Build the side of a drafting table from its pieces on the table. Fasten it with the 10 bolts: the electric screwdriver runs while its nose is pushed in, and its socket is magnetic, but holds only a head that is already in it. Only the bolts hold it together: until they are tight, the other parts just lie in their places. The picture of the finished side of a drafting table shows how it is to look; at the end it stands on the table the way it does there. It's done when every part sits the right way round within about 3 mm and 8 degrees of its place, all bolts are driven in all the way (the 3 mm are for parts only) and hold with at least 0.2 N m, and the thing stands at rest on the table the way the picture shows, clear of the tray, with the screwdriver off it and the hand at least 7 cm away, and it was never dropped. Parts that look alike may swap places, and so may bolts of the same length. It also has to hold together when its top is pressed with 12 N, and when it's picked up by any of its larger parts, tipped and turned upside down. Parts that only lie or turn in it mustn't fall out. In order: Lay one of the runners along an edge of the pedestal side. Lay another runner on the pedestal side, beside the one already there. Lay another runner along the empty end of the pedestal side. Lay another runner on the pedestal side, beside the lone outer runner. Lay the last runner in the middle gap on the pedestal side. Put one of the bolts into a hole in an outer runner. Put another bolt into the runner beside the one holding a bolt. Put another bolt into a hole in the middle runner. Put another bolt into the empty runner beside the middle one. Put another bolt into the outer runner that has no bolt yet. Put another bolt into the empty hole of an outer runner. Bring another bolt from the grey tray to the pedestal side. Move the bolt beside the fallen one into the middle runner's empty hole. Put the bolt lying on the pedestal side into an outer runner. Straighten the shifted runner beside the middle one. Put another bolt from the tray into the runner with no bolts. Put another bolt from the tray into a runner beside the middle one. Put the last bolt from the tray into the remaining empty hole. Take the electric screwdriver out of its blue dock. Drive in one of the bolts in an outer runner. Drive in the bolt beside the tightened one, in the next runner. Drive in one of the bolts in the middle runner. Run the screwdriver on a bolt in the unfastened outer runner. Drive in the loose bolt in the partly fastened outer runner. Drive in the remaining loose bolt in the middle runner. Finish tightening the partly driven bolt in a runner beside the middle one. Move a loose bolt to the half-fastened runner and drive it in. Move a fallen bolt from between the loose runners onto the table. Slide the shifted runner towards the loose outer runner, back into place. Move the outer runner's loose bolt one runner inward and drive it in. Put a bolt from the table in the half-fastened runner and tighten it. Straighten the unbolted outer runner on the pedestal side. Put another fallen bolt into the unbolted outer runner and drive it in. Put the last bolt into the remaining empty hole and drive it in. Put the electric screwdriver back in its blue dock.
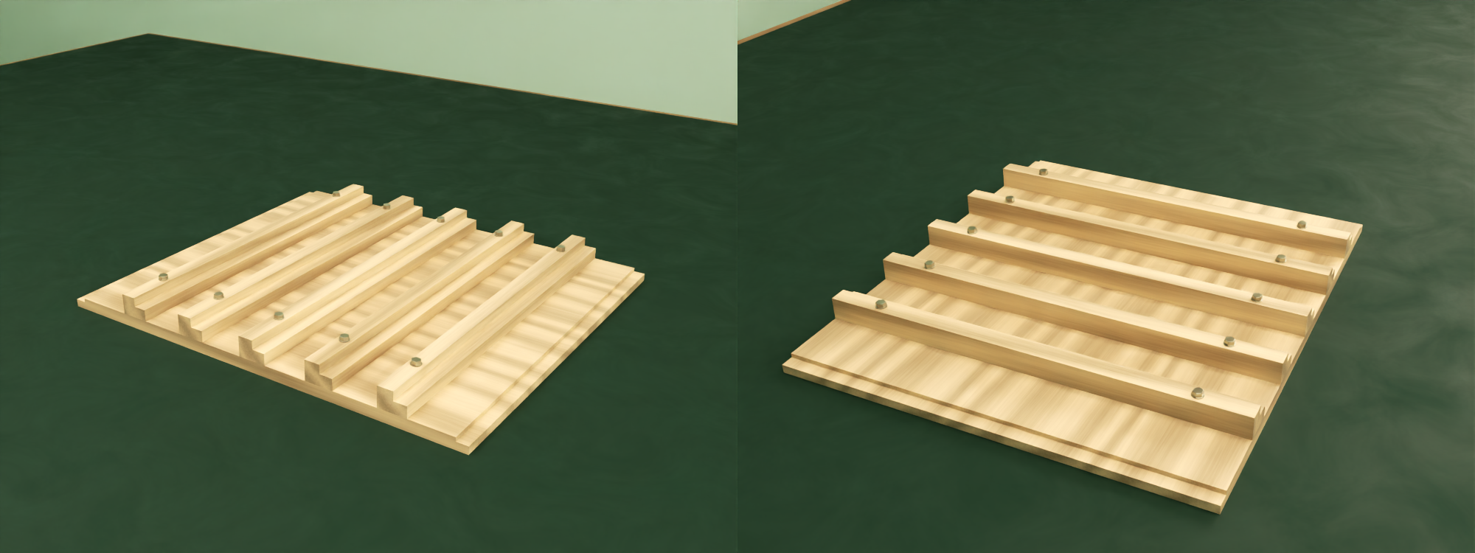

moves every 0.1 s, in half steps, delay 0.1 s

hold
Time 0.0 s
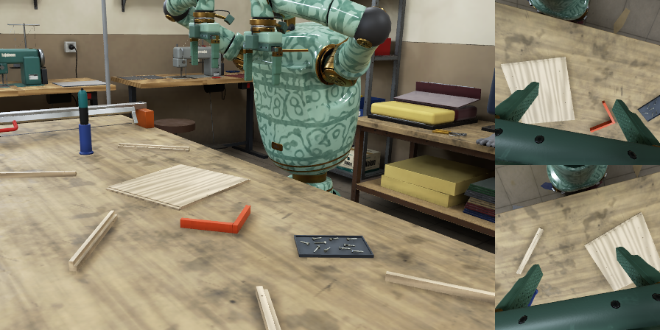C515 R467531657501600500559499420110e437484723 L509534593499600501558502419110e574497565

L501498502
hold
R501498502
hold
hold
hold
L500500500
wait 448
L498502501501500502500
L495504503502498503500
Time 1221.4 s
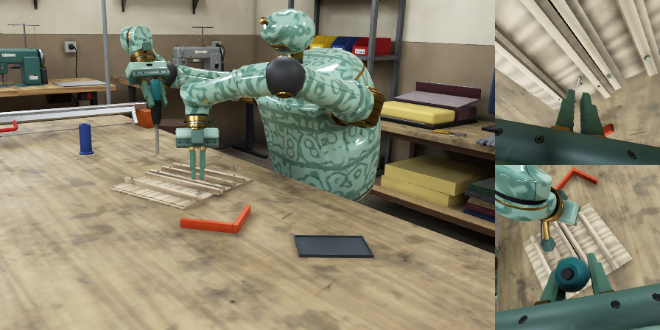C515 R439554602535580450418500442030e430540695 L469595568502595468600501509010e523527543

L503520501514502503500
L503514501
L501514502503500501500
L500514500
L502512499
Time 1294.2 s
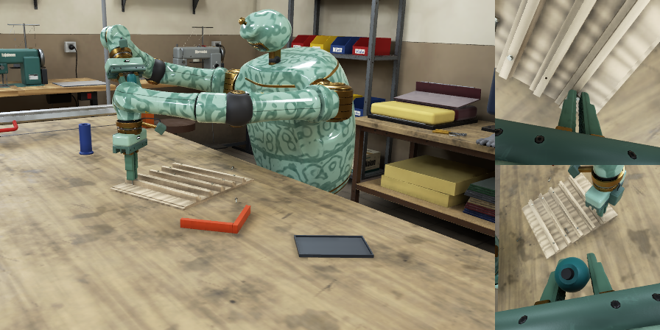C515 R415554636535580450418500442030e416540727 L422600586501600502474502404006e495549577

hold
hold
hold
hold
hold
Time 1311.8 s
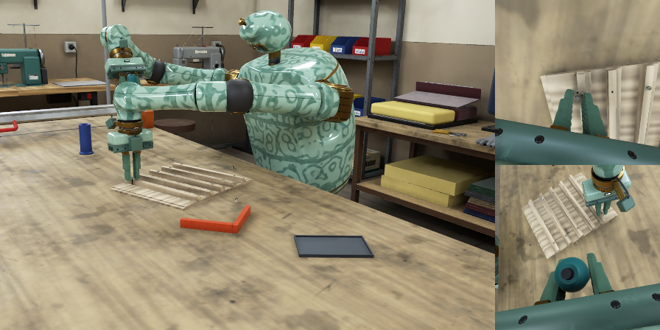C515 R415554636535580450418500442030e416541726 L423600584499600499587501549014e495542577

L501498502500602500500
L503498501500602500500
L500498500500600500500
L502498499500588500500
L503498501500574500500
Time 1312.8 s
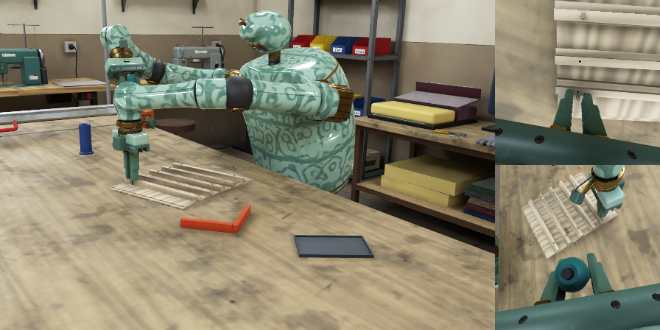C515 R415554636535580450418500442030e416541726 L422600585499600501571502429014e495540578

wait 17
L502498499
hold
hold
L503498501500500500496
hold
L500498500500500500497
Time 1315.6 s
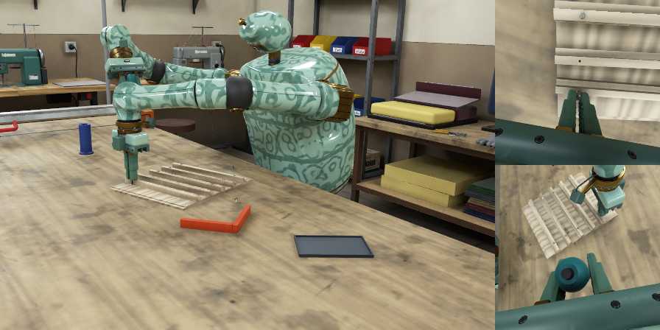C515 R415554636535580450418500442030e416541726 L422600585499600502571502429006e495540578

hold
hold
hold
hold
hold
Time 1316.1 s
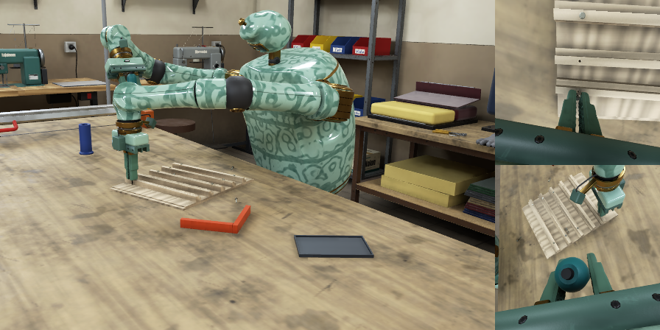C515 R415554636535580450418500442030e416541726 L422600585499600502571502429006e495540578

L503498501499492503500
L503498501499482503500
L503498501500466500500
L501498502500452500500
L501498502500438500500
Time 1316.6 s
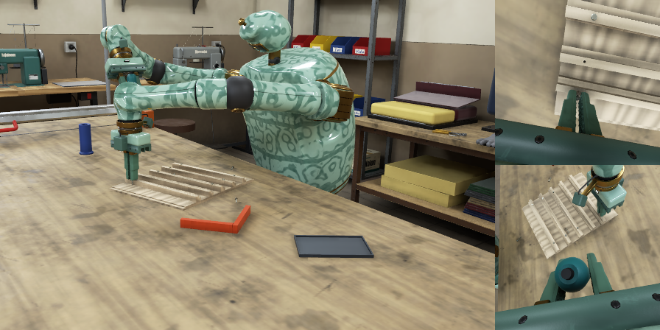C515 R415554636535580450418500442030e416541726 L422600584498600501582502443006e495540577

L503498501500428500500
L503498501500422500500
L502498499500422500500
L502498499500422500500
L502498499500420500500e498510501
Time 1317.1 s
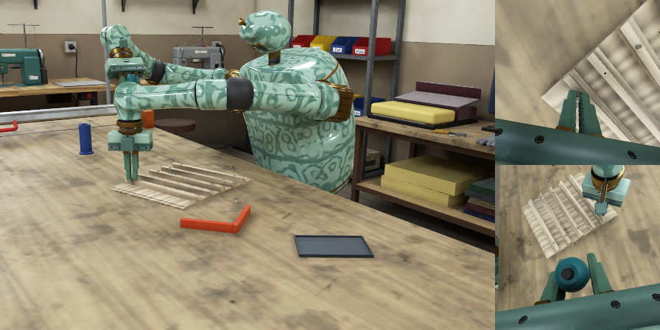C515 R415554636535580450418500442030e416541726 L423600584498600500600502506006e495540577

L501498502500420500500
L501498502500422500500
L501498502500422500500
L501498502500420500500
L501498502500420500500
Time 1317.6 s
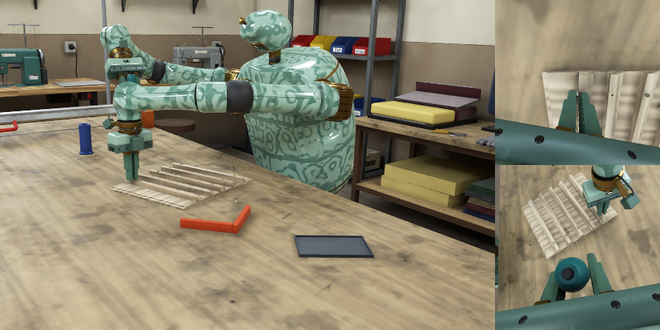C515 R415554636535580450418500442030e416540727 L424600584499600499570501571006e495542577

L501498502500422500500
L501498502498422501500
L501498502498422501500
L501498502500420500500
L501498502500420500500
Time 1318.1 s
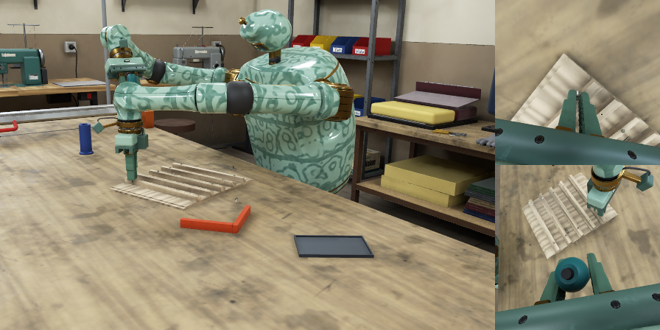C515 R415554636535580450418500442030e416540727 L425600585500600498505502600006e495543577

L501498502500422500500
L501498502501422502500
L501498502501420502500
L501498502500420500500
L501498502500420500500
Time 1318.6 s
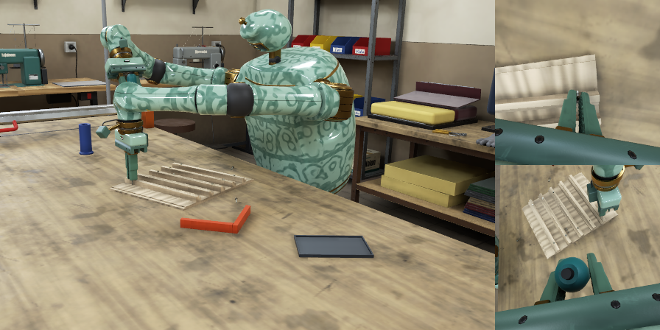C515 R415554636535580450418500442030e416540727 L424600586501600499437501578006e495544577

L501498502500420500500e499512498
L501498502500422500500
L501498502500422500500
L501498502500422500500
L501498502500420500500
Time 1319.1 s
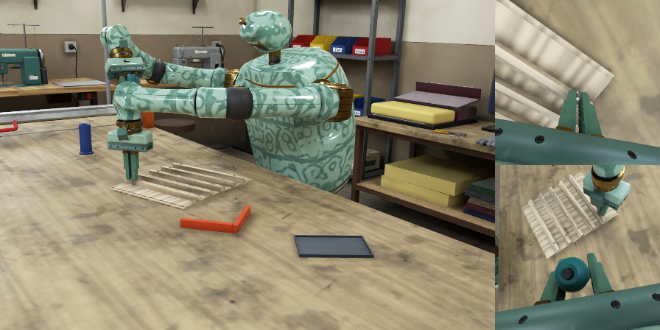C515 R415554636535580450418500442030e416540726 L424600587502600500401502517006e495546577

L501498502500420500500
L501498502500420500500
L503498501500422500500
L503498501501422502500
L503498501501422502500
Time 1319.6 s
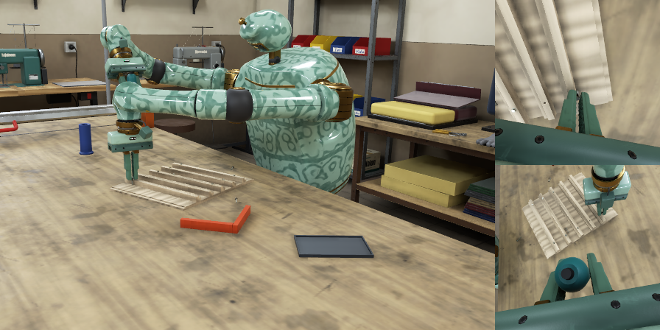C515 R415554636535580450418500442030e416540727 L422600587502600501415502447006e495547577

L501498502500422500500
L501498502500428500500
L501498502500438500500
L501498502500454500500
L501498502500468500500
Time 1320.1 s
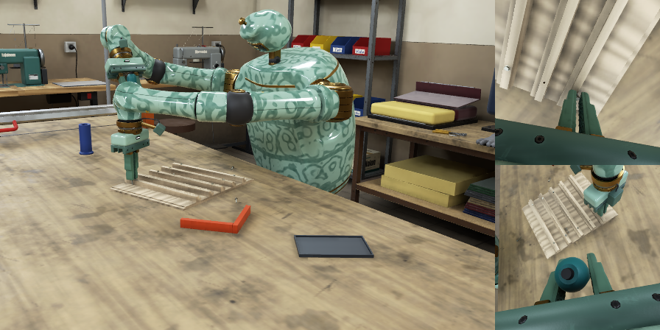C515 R415554636535580450418500442030e416540727 L422600586500600502464502407006e495549576

L501498502500482500500
hold
hold
hold
hold
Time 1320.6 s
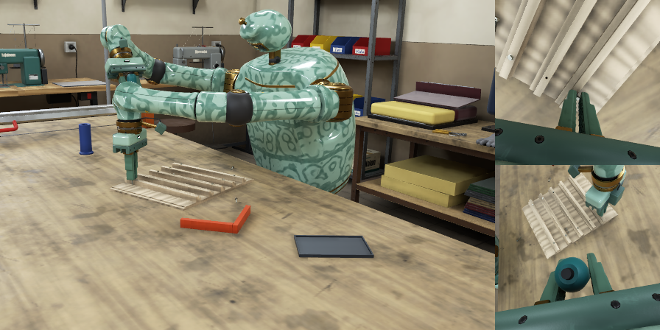C515 R415554636535580450418500442030e416540727 L422600586500600502474502403006e495549577

hold
hold
hold
hold
L501498502501500502508
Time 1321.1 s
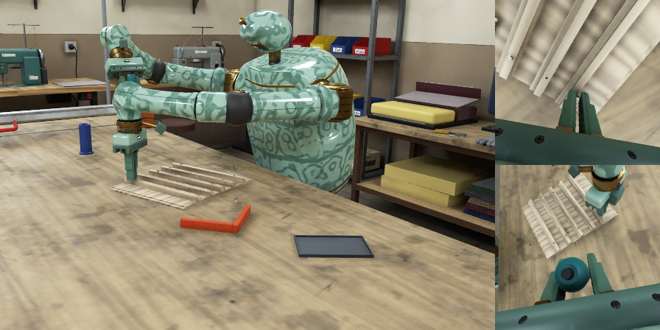C515 R415554636535580450418500442030e416540727 L422600586500600501474502403006e495549577

hold
hold
L502498499
hold
hold
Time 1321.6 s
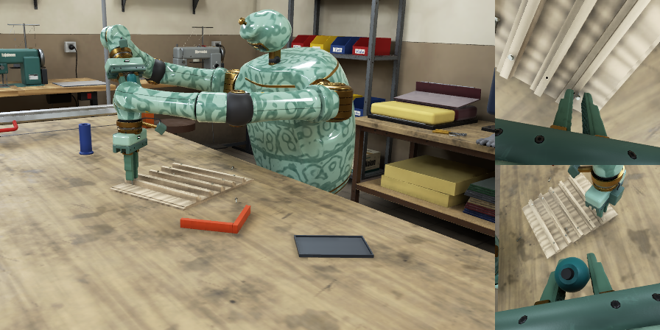C515 R415554636535580450418500442030e416540727 L422600586500600502474502403014e495549576

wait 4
L503498501500504500500
L503498501500514500500
L501498502500528500500
L501498502500548500500
L501498502500566500500
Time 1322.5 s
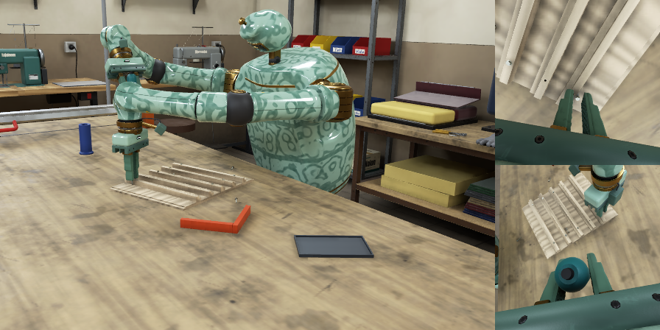C515 R415554636535580450418500442030e416540727 L422600586500600502464502407014e495549576

L502498499500584500500
L503498501500596500500
L501498502500602500500
L501498502500602500500
L501498502500602500500
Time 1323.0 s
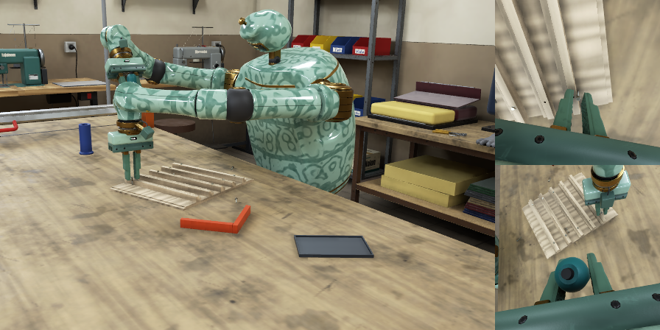C515 R415554636535580450418500442030e416540727 L423600587501600502409502458014e495547576

L501498502500602500500
L500498500500602500500
L502496499500600500500
L503498501501602502500
L501498502501602502500
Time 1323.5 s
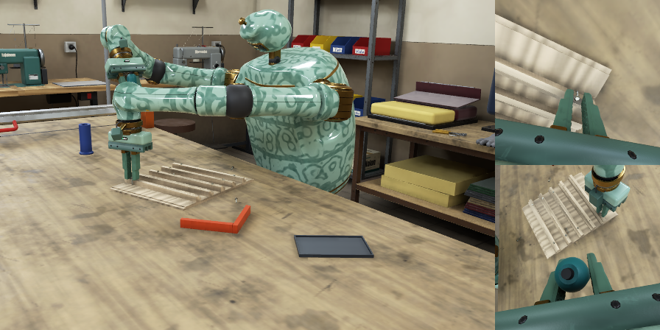C515 R415554636535580450418500442030e416540727 L424600586502600500412502547014e495544577

L500498500500602500500
L500498500500602500500e500500500
L503498501500602500500
L502498499500602500500
L501496502501602502500
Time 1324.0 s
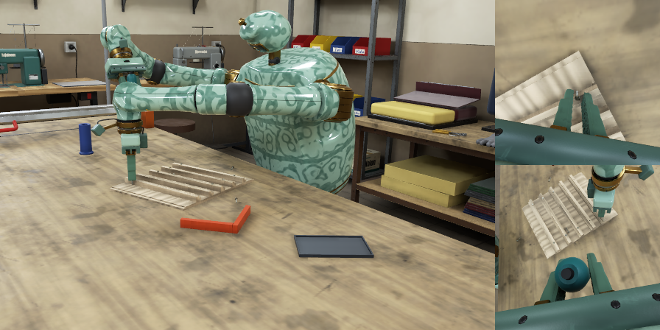C515 R415555636535580450418500442030e416541726 L425600585501600499486501599014e495544577

L501498502501602502500
L502500499500602500500
L502498499500602500500
L501496502500602500500
L501498502500602500500
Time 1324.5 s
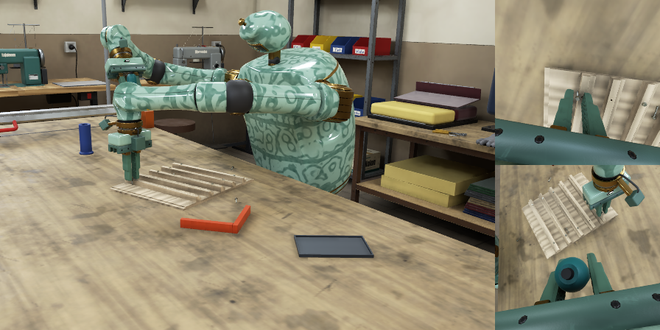C515 R415554636535580450418500442030e416541726 L424600584499600499571501570014e495542577

L501498502500602500500
L503498501500602500500
L503498501500602500500
L500498500500600500500
L500498500500588500500
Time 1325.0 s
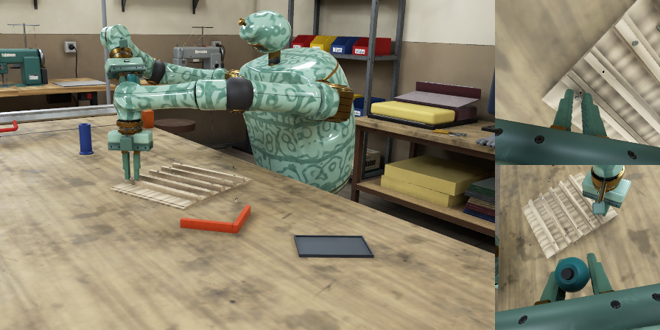C515 R415554636535580450418500442030e416541726 L423600584498600500599502484014e495540577

L503498501500572500500
L503498501500554500500
L501498502500536500500
L501498502500518500500
hold
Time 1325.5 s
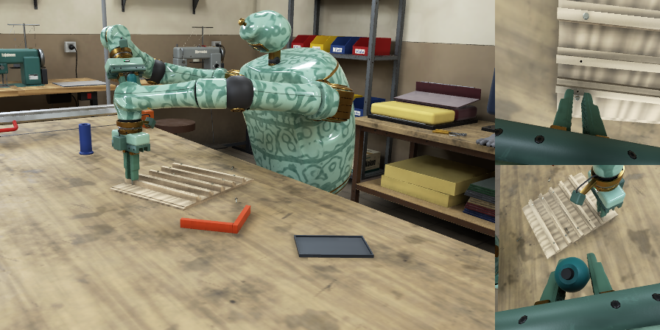C515 R415554636535580450418500442030e416541726 L422600584499600501572502431014e495540578

hold
hold
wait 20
L500498500500500500496
hold
L501498502500500500497
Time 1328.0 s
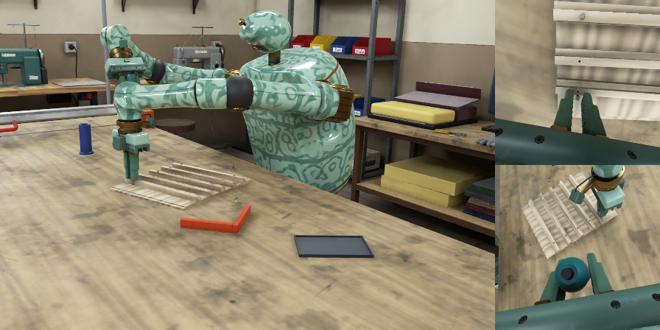C515 R415554636535580450418500442030e416541726 L422600584499600501571502429010e495540578

hold
L503498501500500500497
hold
hold
hold
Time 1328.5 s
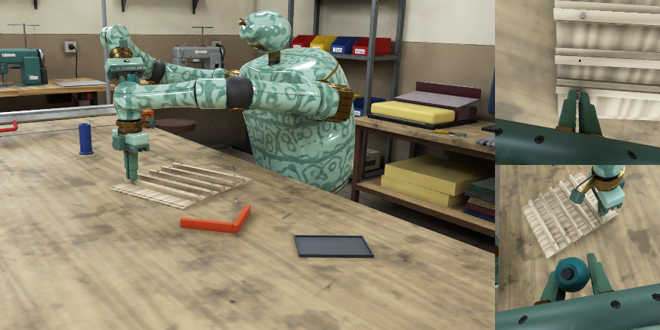C515 R415554636535580450418500442030e416541726 L422600584499600501571502429006e495540578

hold
hold
hold
hold
L503498501500494500500
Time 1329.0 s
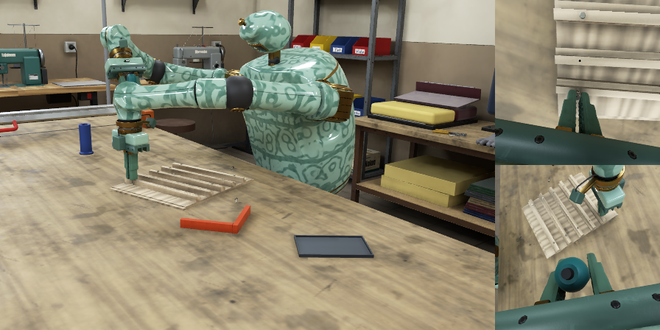C515 R415554636535580450418500442030e416541726 L422600584499600501571502429006e495540578

L503498501500484500500
L501498502500470500500
L501498502500456500500
L501498502500442500500
L503498501500430500500
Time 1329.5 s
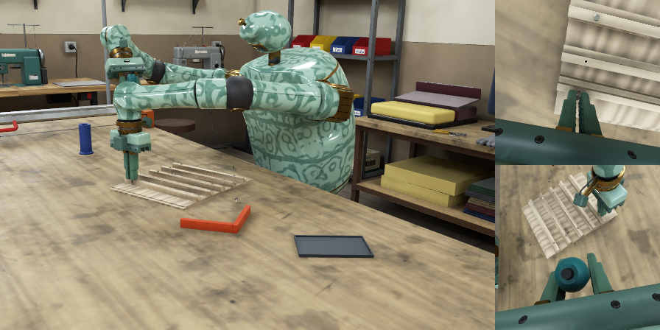C515 R415554636535580450418500442030e416541726 L422600584498600501584502445006e495540578

L503498501500422500500
L503498501500420500500
L501498502500420500500
L501498502500422500500
L501498502500422500500e502510496
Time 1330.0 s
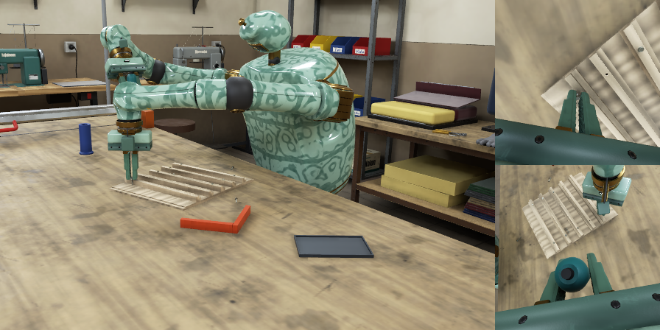C515 R415554636535580450418500442030e416541726 L423600584498600500599502511006e495540578

L501498502501420502500
L501498502501420502500
L501498502500422500500
L501498502500422500500
L501498502500422500500
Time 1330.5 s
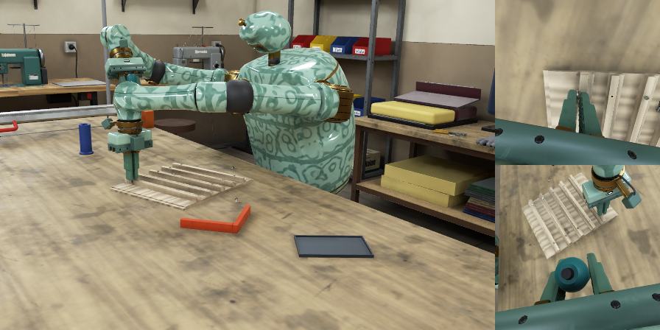C515 R415554636535580450418500442030e416541726 L424600584499600499567501574006e495542577

L501498502500420500500
L501498502500420500500
L501498502499420503500
L501498502499420503500
L501498502500420500500
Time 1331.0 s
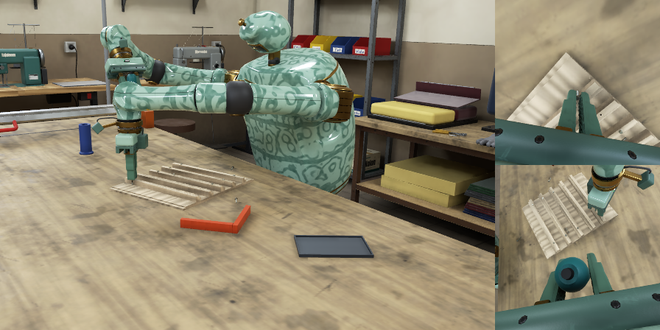C515 R415554636535580450418500442030e416541726 L425600585500600498501502600006e495543577

L501498502500422500500
L501498502500422500500
L500498500500422500500
L500498500500420500500
L500498500500420500500
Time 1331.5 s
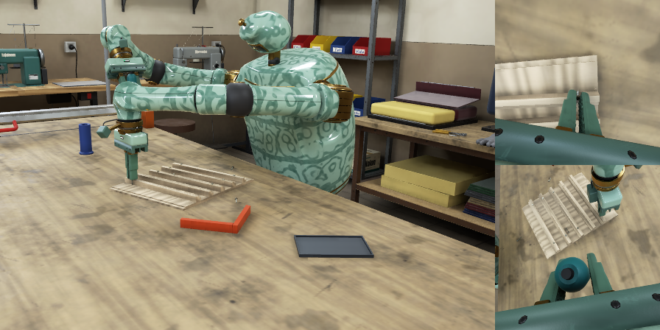C515 R415554636535580450418500442030e416541726 L424600586502600499434502575006e495544577

L500498500499422503500e502512499
L500498500498422501500
L502498499500420500500
L501498502500420500500
L501498502500420500500
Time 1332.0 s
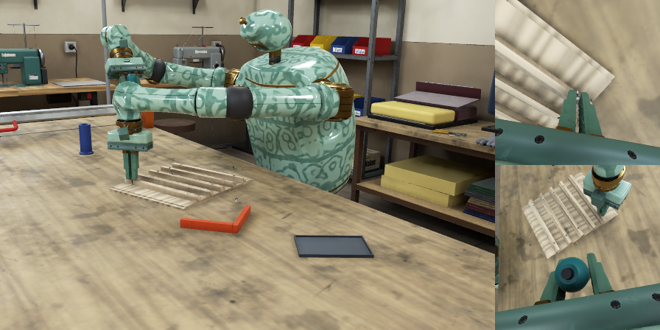C515 R415554636535580450418500442030e416540727 L423600587502600500401502512006e495546577

L503498501500422500500
L503498501500422500500
L503498501500422500500
L501498502500422500500
L501498502500422500500
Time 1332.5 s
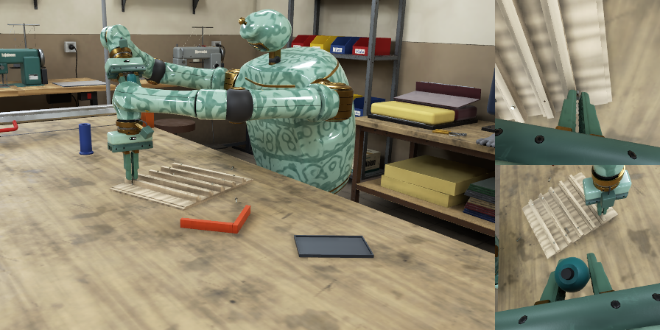C515 R415554636535580450418500442030e416540727 L422600587501600502418502443006e495547577

L501498502500426500500
L503498501500436500500
L503500501500450500500
L502500503500466500500
L502500503500480500500
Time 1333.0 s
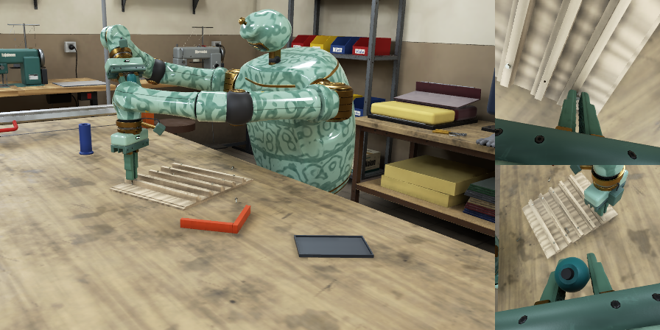C515 R415554636535580450418500442030e416540727 L422600586500600502466502406006e495549577

hold
hold
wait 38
L503498501
L503496501
hold
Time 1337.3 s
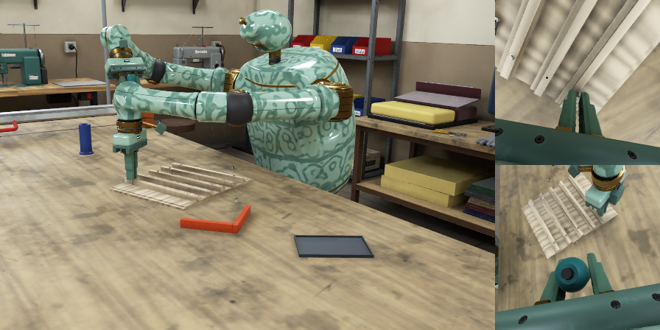C515 R415554636535580450418500442030e416540727 L422600586500600502474502403006e495549577

L501494502
hold
hold
hold
hold
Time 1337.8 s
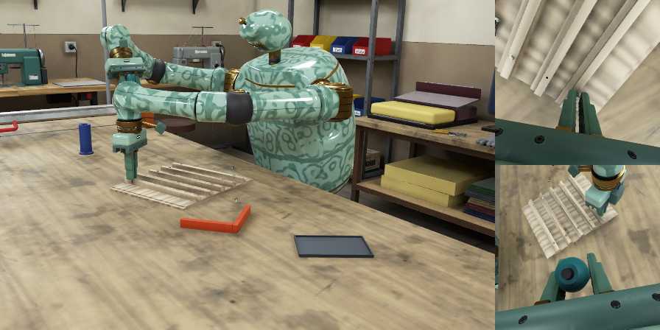C515 R415554636535580450418500442030e416540727 L422600586500600502474502403006e495549577

hold
hold
hold
L503496501
hold
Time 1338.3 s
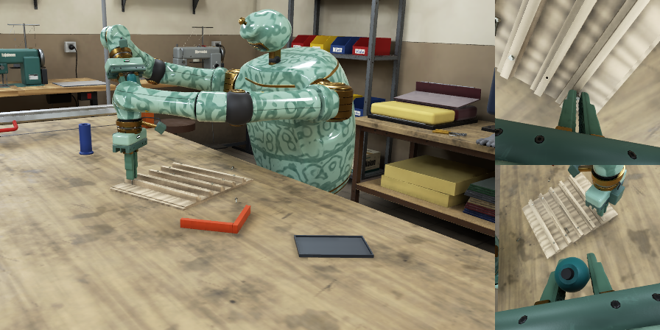C515 R415554636535580450418500442030e416540727 L422600586500600502474502403006e495549577

hold
hold
hold
hold
L503498501
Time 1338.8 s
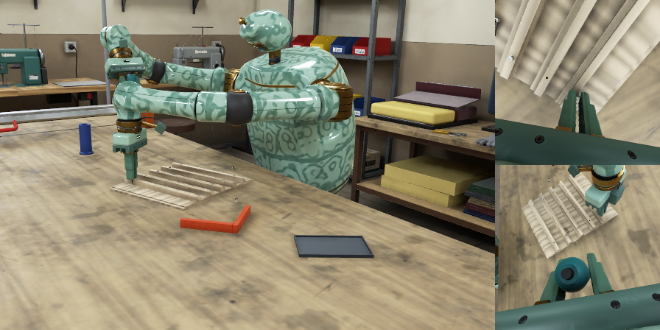C515 R415554636535580450418500442030e416540727 L422600586500600502474502403006e495549576

L503500501
hold
L503498501500500500508
hold
hold
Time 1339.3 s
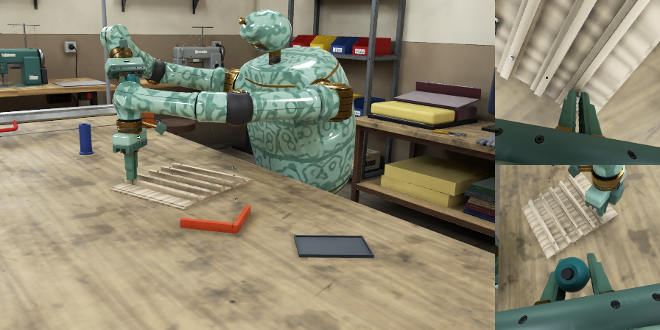C515 R415554636535580450418500442030e416540727 L422600586500600502474502403006e495549576

L501498502
hold
hold
hold
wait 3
L503498501500506500500
